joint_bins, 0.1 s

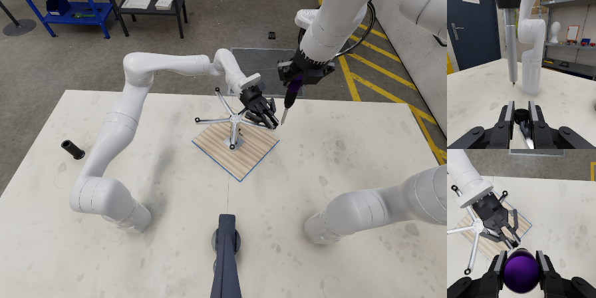R joints 13 -9 -21 97 9 73 147, 365 -168 1177, 36 1 -93, 4 -100 1, 36. L joints 2 85 -73 62 -5 78 101, 381 -139 976, -78 -61 -17, -62 79 0, 17. Camera -93 4 1570, 51 3 -86, 6 -100 0

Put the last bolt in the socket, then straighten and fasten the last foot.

128 128 128 128 128 128 128 80 128 129 127 128 130 128 126 97
